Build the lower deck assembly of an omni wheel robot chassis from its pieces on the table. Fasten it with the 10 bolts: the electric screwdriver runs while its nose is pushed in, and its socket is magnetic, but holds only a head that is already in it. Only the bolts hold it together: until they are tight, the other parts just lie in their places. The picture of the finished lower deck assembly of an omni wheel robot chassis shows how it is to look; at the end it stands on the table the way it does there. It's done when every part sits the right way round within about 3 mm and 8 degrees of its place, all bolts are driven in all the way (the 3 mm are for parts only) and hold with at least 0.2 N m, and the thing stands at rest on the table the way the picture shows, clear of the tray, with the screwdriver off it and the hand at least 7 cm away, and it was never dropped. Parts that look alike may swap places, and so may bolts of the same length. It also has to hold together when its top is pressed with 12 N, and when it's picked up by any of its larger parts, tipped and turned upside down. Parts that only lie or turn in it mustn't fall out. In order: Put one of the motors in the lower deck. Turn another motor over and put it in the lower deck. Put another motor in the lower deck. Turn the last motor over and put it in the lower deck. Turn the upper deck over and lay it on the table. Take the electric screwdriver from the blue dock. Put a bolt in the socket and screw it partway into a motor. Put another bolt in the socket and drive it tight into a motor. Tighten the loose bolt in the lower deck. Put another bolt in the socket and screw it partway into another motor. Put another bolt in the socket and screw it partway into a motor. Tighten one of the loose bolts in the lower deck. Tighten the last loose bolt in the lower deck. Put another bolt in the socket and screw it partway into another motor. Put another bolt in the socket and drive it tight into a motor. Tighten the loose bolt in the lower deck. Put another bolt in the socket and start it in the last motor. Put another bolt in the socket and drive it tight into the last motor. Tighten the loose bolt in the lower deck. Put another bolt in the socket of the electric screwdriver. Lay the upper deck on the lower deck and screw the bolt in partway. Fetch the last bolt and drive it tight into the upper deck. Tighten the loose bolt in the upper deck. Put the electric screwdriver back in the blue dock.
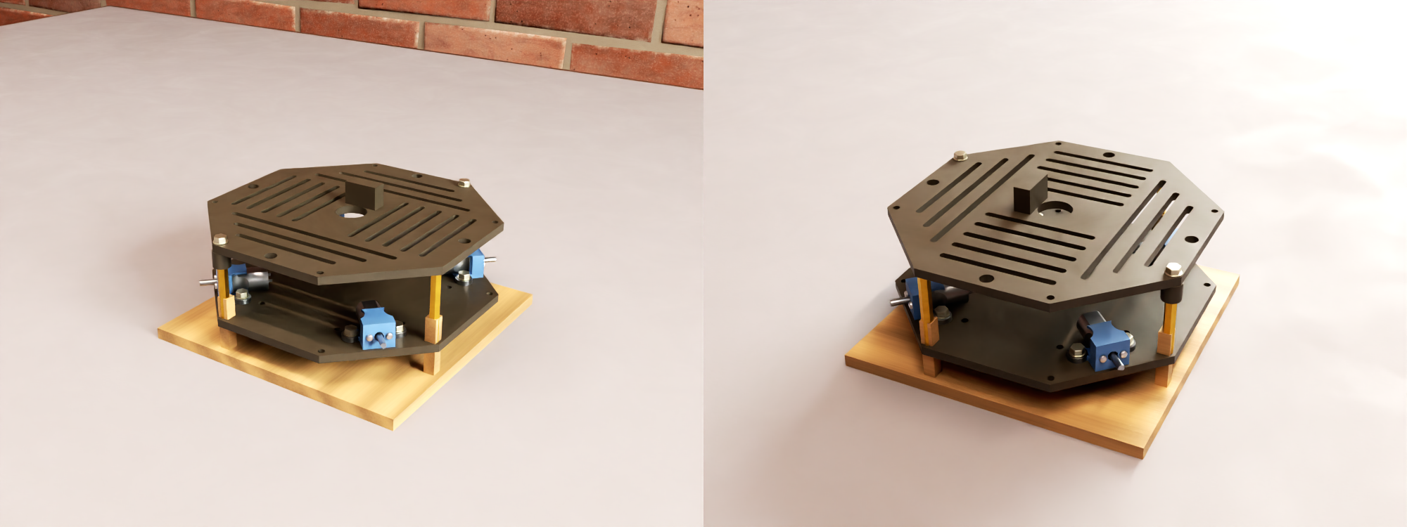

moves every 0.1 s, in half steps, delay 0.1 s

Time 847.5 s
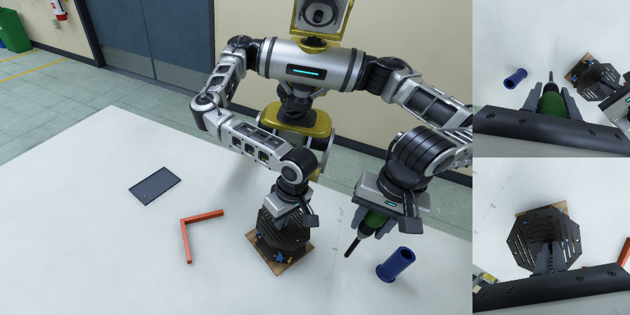C543 R537642337500600500416500445007e489590390 L575614318499600498413500549036e637577352

hold
hold
R502500501
hold
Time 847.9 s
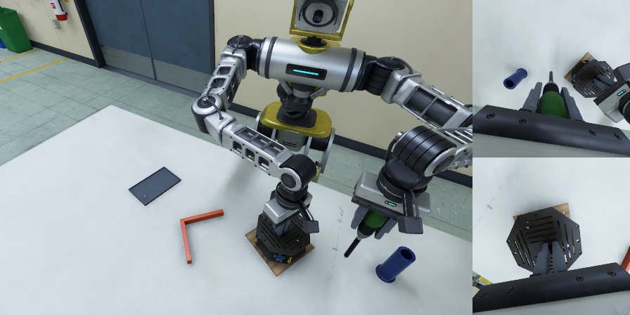C543 R537645336500600499417499444007e489591390 L575614318499600498413500549036e637577352

hold
hold
hold
hold
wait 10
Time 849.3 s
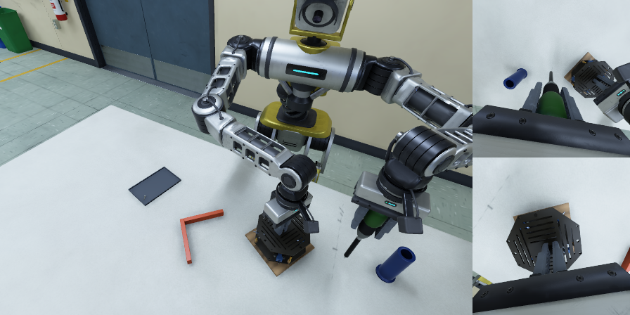C543 R537645336500600499417500444007e489592390 L575614318499600498413500549036e637577352

hold
hold
hold
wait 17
R500502500
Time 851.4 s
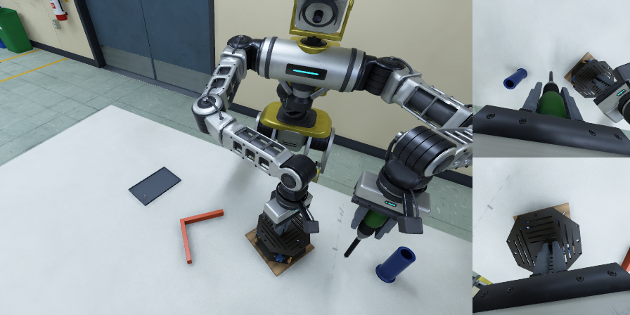C543 R537645336500600499417500444007e489592390 L575614318499600498413500549036e637577352

R499510502502500501500
R501516503
R502514501
R500508500
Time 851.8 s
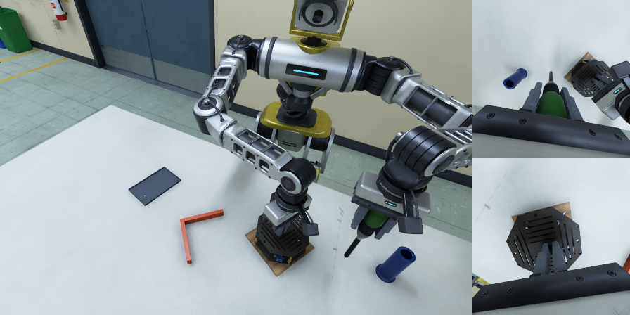C543 R537648336500600500417500444007e490592390 L575614318499600498413500549036e637577352

hold
hold
hold
hold
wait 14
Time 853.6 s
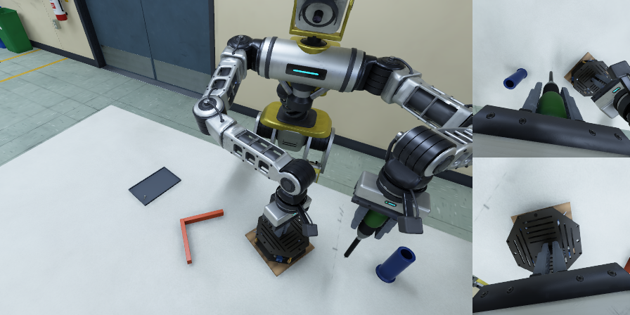C543 R537648336500600500417500444007e490593390 L575614318499600498413500549036e637577352

hold
hold
hold
hold
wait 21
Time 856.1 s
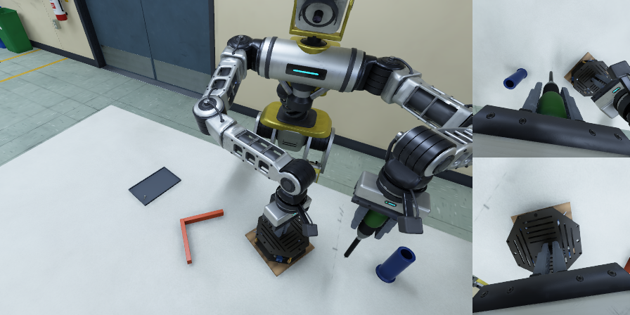C543 R537648336500600500417500444007e490593390 L575614318499600498413500549036e637577352

hold
hold
hold
hold
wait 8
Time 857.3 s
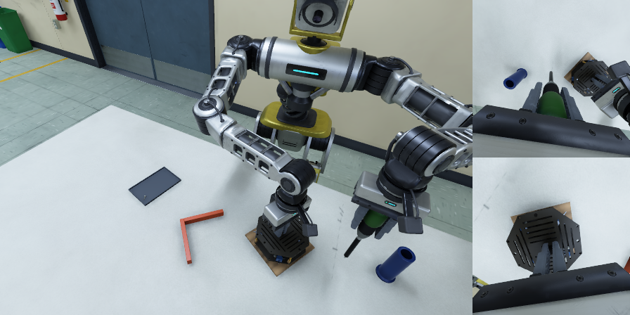C543 R537648336500600500417500444007e490593390 L575614318499600498413500549036e637577352

hold
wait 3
R500502500502498501514
R500502500502498501513 L500484500e500484500
L500464500e500466500
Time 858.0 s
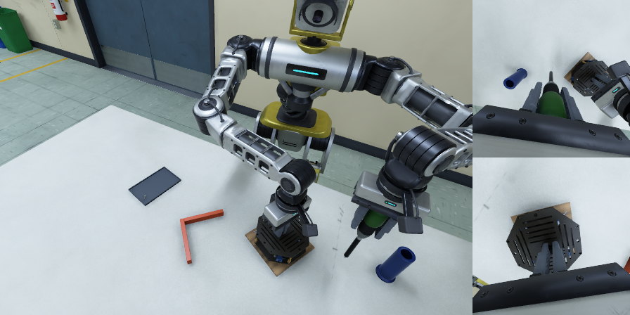C543 R537648336500600500417500444014e490593390 L575614318499600498413500549036e637577352

Re498498499 L499442502e499448502
R499500502 L497430505e495438504
R499484502 L494428510e491442507
R499466502500498500490 L487436518e489448507
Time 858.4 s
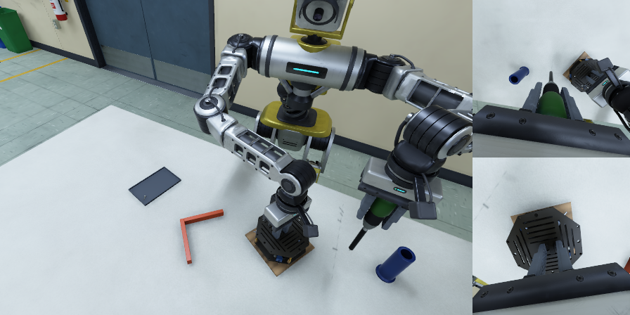C543 R537649337499600501417500444020e490592390 L575603319499600499413500549036e637566352

R487458506500488500500 L478462529
R469458512500476500500 L469486540
R445476521498468499500 L459510552
R423496531500462500500 L451528562
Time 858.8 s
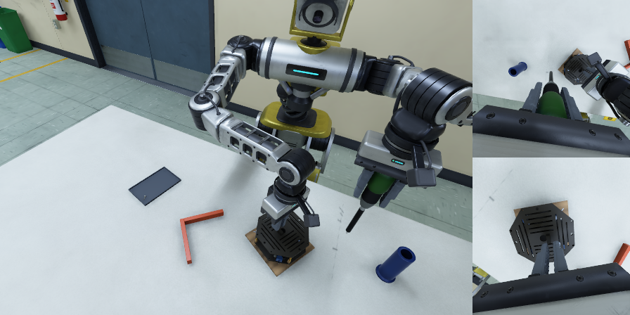C543 R534640338499600500423500436010e486589391 L570594325499600498413500549036e634559353

R411508535500456500500 L450542561
R409512534500452500500 L455548555e481510493
R408512536499448502500 L469554540
R408512536499442502500 L483560525
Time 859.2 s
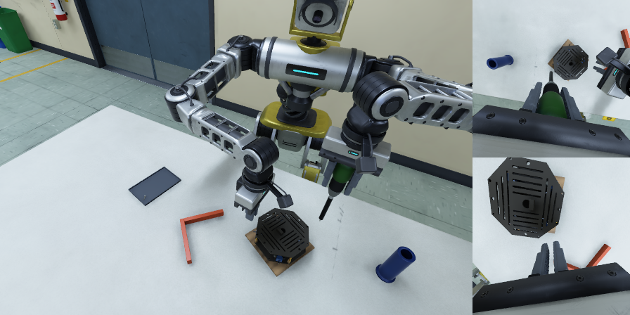C543 R516641345499600499448499415010e468589400 L559603338499600498413500549036e630561352

R409512534502438501500 L493552512
R409510534502434501500 L498536503
R408510536499430502500 L501518498
R408512536499430502500 L500506500
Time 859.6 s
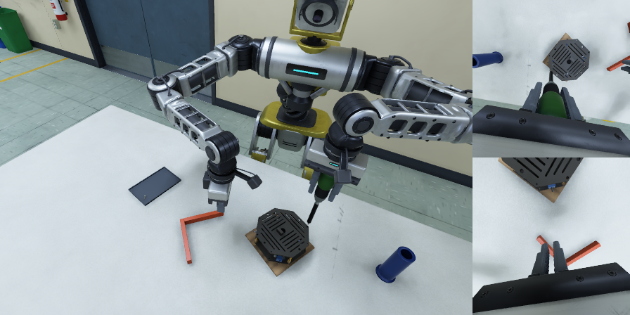C543 R495643353499600498492498400010e454588413 L557614341499600498413500549036e629566351

R408510536501430503500 L500500500
R410510537501432503500
R410510537501434503500
R408512536501438503500
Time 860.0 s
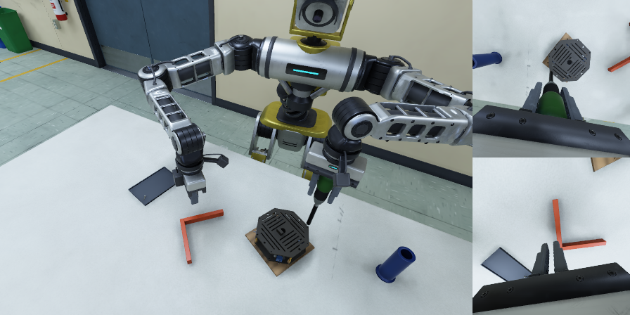C543 R475646361499600497544498410010e444587427 L557615341499600498413500549036e629567351

R408512536501444503500
R408510536499448502500
R409510534500452500500
R409510534502458501500
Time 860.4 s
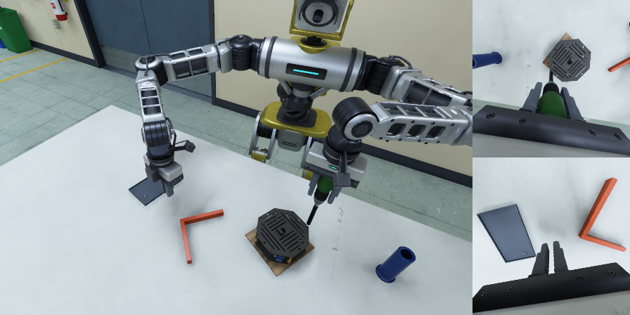C543 R454648369499600496578499438010e439585441 L557615341499600499413500549036e629567351

R419514530501464503500
R433518525499470502500
R460524516499480502500
R487528506
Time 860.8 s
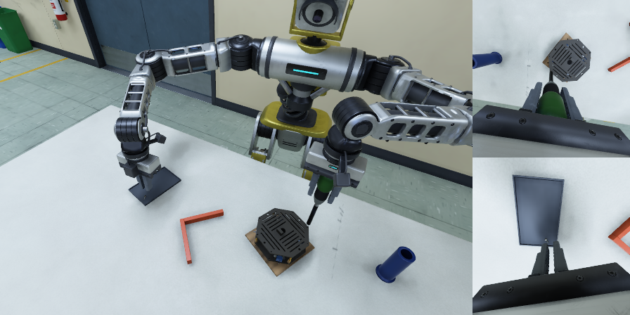C543 R437652376499600497592500462010e437585449 L557615341499600498413500549036e629567351

R499522502
R501508498
hold
hold
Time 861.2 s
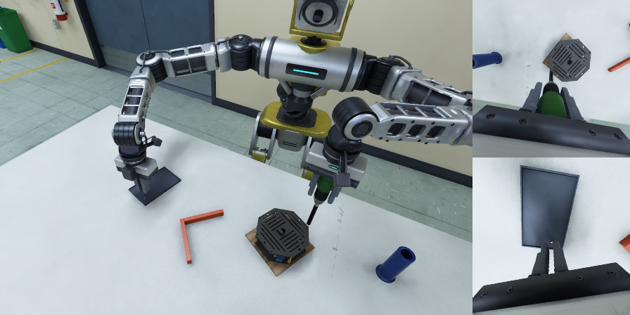C543 R435656376498600496594500465010e437586449 L557615341499600498413500549036e629567351

R500498500500498500500
hold
R500500500
hold
hold
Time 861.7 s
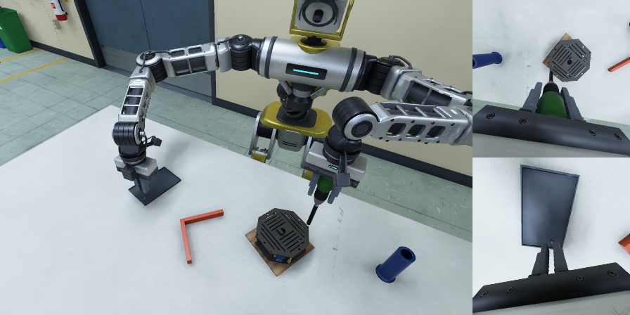C543 R435656376498600496594500466010e437586449 L557615341499600498413500549036e629567351

hold
hold
hold
hold
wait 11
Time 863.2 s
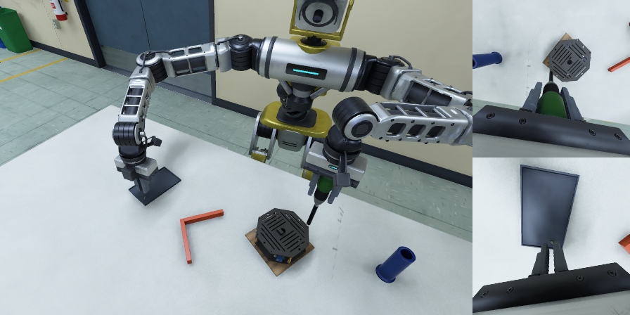C543 R435656376498600496594500466010e437586449 L557615341499600498413500549036e629567351

hold
hold
hold
hold
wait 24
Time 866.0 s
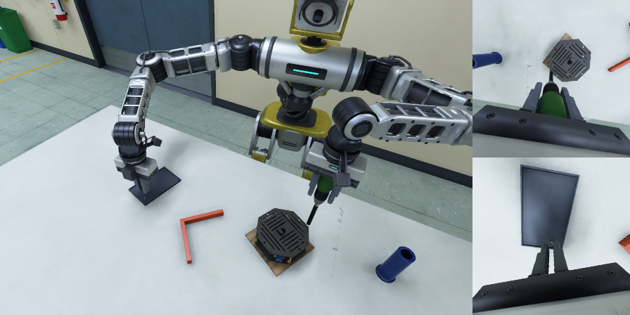C543 R435656376498600496594500466010e437586449 L557615341499600498413500549036e629567351

hold
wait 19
L500500500
L502504501
L502506501
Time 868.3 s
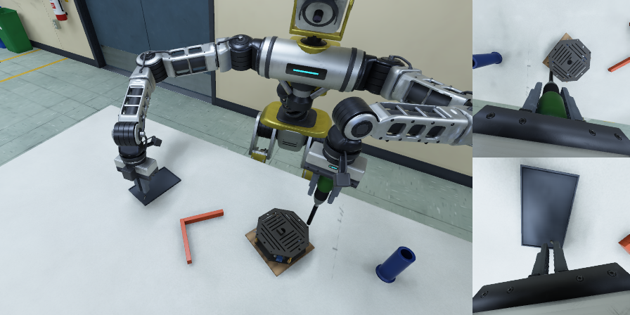C543 R435656376498600496594500466010e437586449 L557615341499600498413500549036e629567351

L500506500
L500504500
L500504500
L500504500
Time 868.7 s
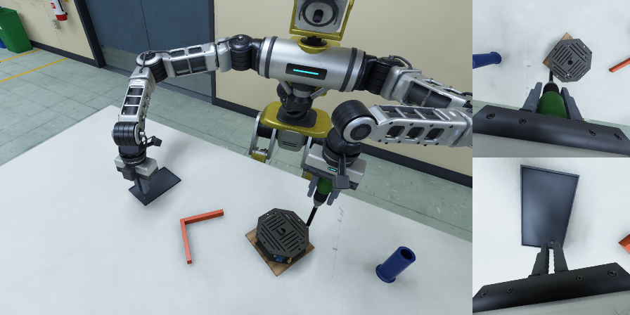C543 R435656376498600496594500466010e437586449 L557617341499600498413500549036e629568351

hold
L499500502
L499500502
L500502500
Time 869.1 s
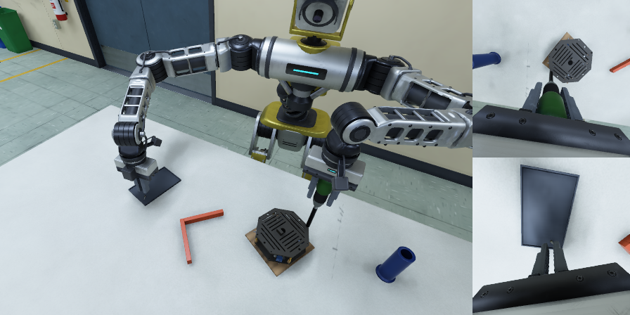C543 R435656376498600496594500466010e437586449 L557618341499600498413500549036e629568351

L500502500
hold
hold
hold
hold
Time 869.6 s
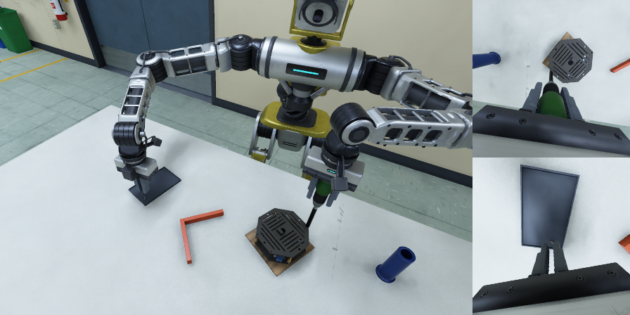C543 R435656376498600496594500466010e437586449 L557618341499600498413500549036e629568351

Le499526497
hold
hold
L500496500
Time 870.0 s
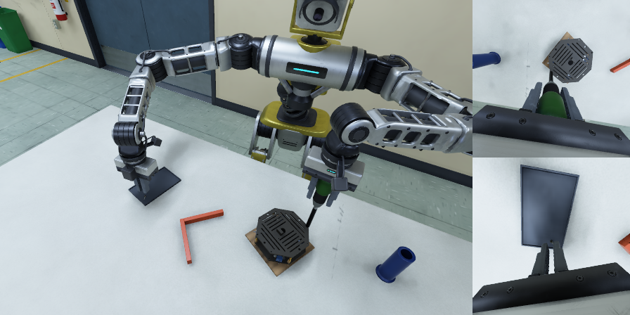C543 R435656376498600496594500466010e437586449 L557618341499600498413500549036e629571350

hold
L498496499
hold
L500500500
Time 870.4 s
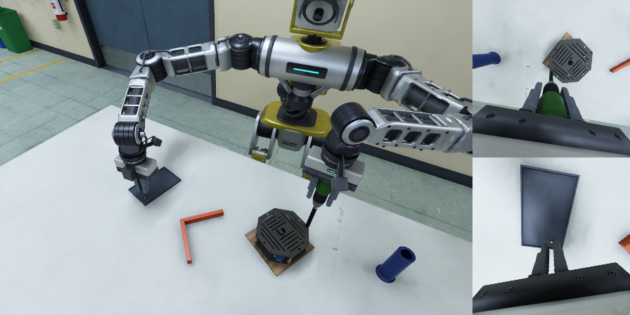C543 R435656376498600496594500466010e437586449 L557618341499600499413500549036e629571350

L500502500
hold
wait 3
Le500512500
hold
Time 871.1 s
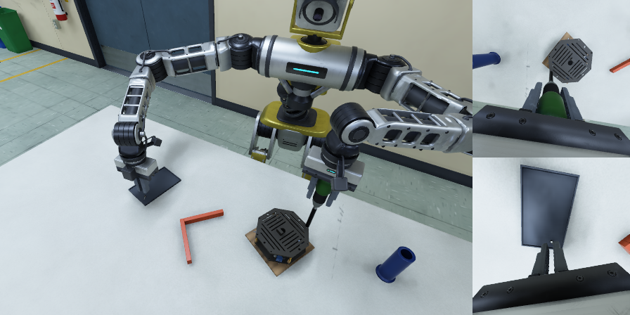C543 R435656376498600496594500466010e437586449 L557618341499600498413500549036e629571350

L500498500
L502496501
hold
hold
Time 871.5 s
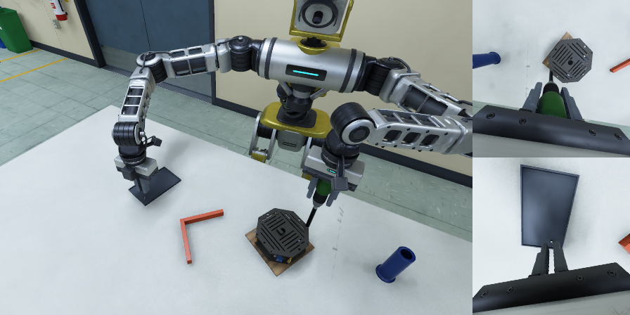C543 R435656376498600496594500466010e437587449 L557618341499600499413500549036e629573350

L500500500
L500502500
hold
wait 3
Re499490497 Le500510500
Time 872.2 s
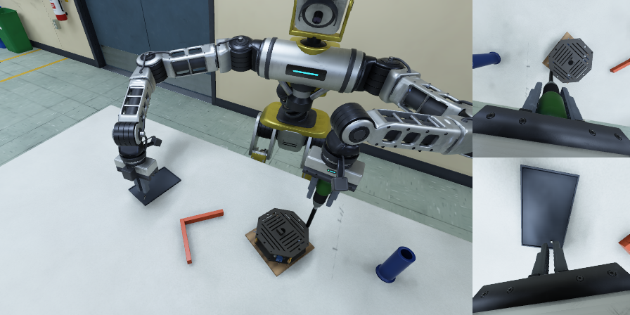C543 R435656376498600496594500466010e437587449 L557618341499600498413500549036e629573350

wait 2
L500500500
hold
L500504500
L500506500
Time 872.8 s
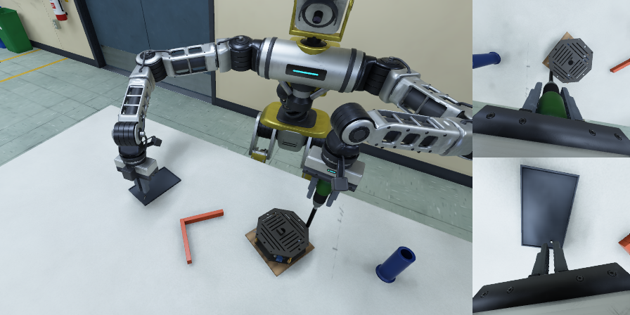C543 R435656376498600496594500466010e437585449 L557618341499600498413500549036e629574350

L500508500
L500510500
hold
hold
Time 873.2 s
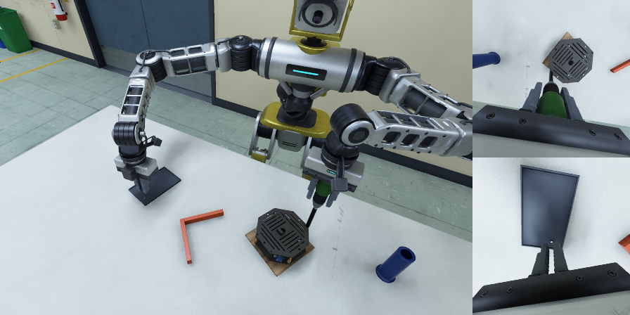C543 R435656376498600496594500466010e437585449 L557619341499600498413500549036e629574350

hold
L500508500
hold
hold
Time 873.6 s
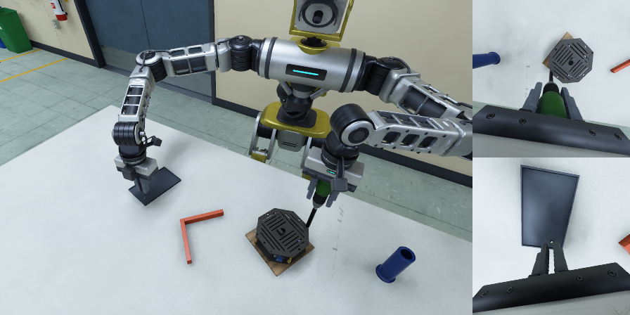C543 R435656376498600496594500466010e437585449 L557619341499600498413500549036e629574350

hold
hold
hold
hold
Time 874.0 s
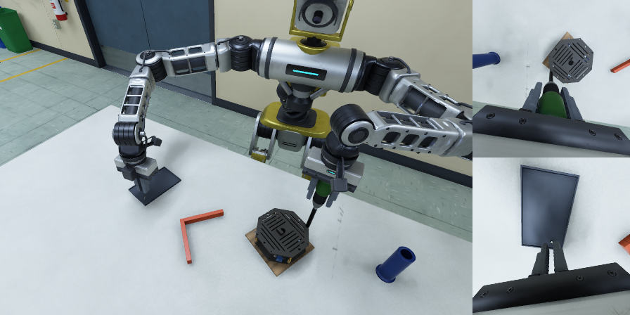C543 R435656376498600496594500466010e437585449 L557619341499600498413500549036e629574350

hold
hold
hold
hold
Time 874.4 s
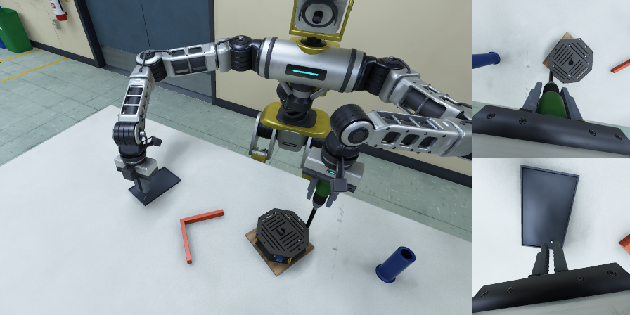C543 R435656376498600496594500466010e437585449 L557619341499600498413500549036e629575350

hold
hold
hold
hold
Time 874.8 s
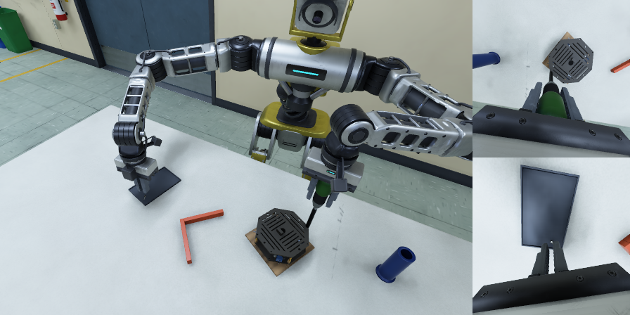C543 R435656376498600496594500466010e437585449 L557619341499600498413500549036e629575350

hold
hold
L500504500
L500500500
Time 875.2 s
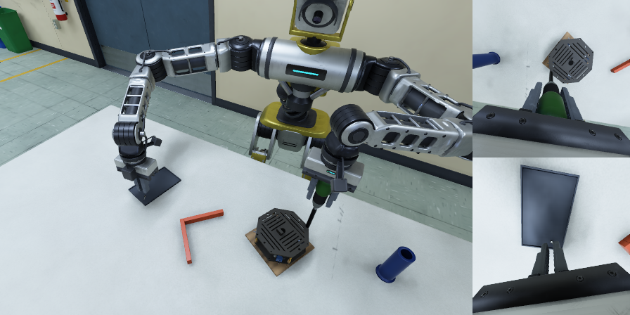C543 R435656376498600496594500466010e437585449 L557619341499600498413500549036e629575350

L500498500
hold
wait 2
Le494536499
hold
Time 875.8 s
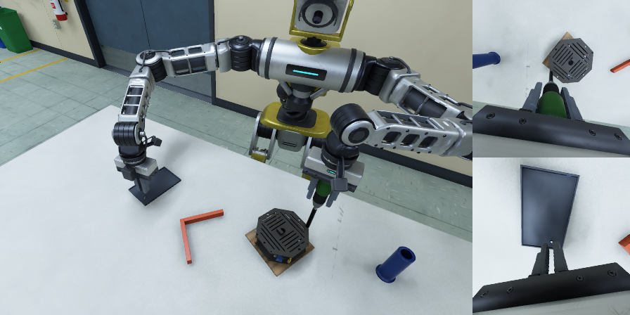C543 R435656376498600496594500466010e437585449 L557618341499600498413500549036e629574350

hold
hold
hold
hold
